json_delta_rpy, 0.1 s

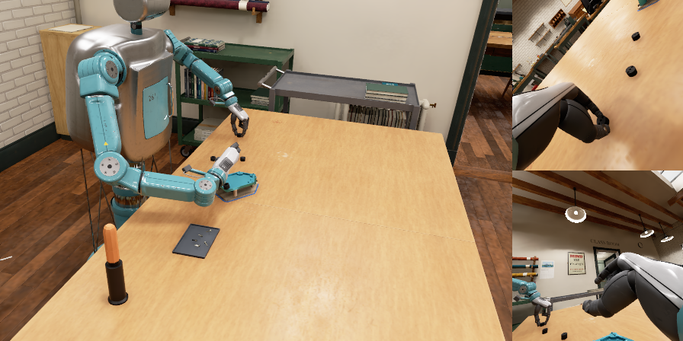R 455 -111 156, -25 94 -21, 63 33 70, 24, tips 15 20 124, 15 74 125, 7 43 74. L 346 391 15, 0 0 -100, -97 26 0, 8, tips 15 -30 124, 15 -61 125, 7 -45 62. Base. Camera 869 -1420 783, -21 87 -45, 97 26 4

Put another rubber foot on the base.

{"right": {"position": {"x": -0.4, "y": 1.3, "z": 0.0}, "rotation": {"roll": 1.2, "pitch": 3.0, "yaw": -1.9}}, "left": {"grip": 0.00}}
